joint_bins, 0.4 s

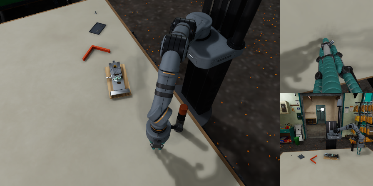R joints -25 -22 58 82 -12 48 7, 501 387 32, -1 0 -100, 44 -90 -1, 18. Torso joints 740. Base. Camera 744 729 1025, -25 -53 -81, -89 45 -2

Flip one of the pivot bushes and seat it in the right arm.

154 133 115 147 151 146 84 28 128 128 128 128
